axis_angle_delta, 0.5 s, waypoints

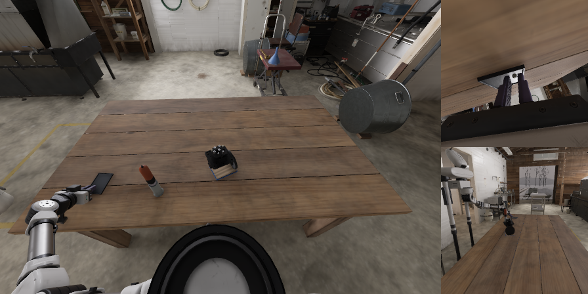R 633 596 780, 75 6 -66, 2 99 11, 14. Base. Camera 248 -4 1469, 67 -3 -75, -5 -100 0

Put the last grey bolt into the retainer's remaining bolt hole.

position: 0.0 0.1 1.5; gripper: 0.0
